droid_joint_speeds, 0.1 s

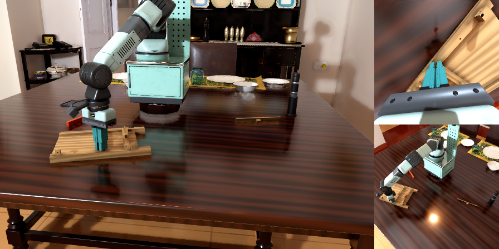R joints -20 74 -41 78 55 50 164, 568 -68 39, -1 -1 -100, -36 -93 1, 6. Camera 1436 313 429, -94 -12 -33, -13 99 1

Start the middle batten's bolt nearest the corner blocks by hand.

[0.00, 0.00, 0.00, 0.00, 0.00, 0.00, 0.00, 0.79]
